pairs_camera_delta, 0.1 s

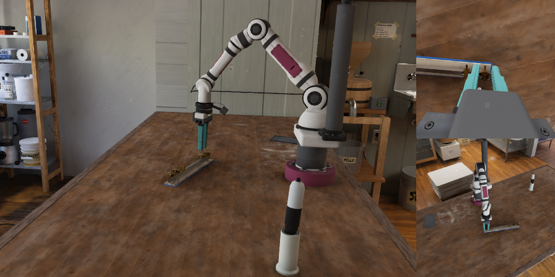R -23 29 1512, -5 96 28, 42 -23 88, 22. Camera 470, 2 -97 -25

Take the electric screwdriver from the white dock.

position x=+3 y=-5 z=-11 rotation rx=+0.0 ry=-0.2 rz=-0.1 grip=+34
